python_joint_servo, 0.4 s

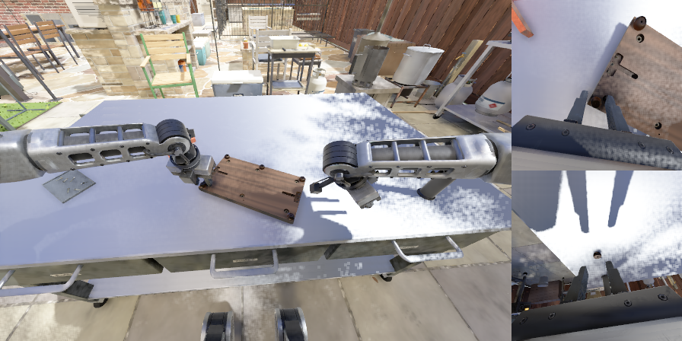R joints 86 49 -107 117 -120 109 151, 392 -315 63, 9 -64 -77, 99 15 0, 33. L joints 84 41 -98 103 -110 70 57, 486 149 41, 26 -4 -97, -17 -99 0, 33. Torso joints 333. Base. Head -2 45. Camera 121 -3 449, 71 -3 -71, -4 -100 0
right.servo_j([1.507, 0.853, -1.868, 2.038, -2.100, 1.903, 2.633])
right.gripper.move(0.033)
left.servo_j([1.470, 0.708, -1.719, 1.791, -1.915, 1.225, 0.988])
left.gripper.move(0.033)
torso.move(0.333)
base.move(0.000, 0.000, 0.000)
head.move(-0.042, 0.784)

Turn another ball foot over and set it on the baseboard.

right.servo_j([1.504, 0.868, -1.874, 2.033, -2.114, 1.889, 2.619])
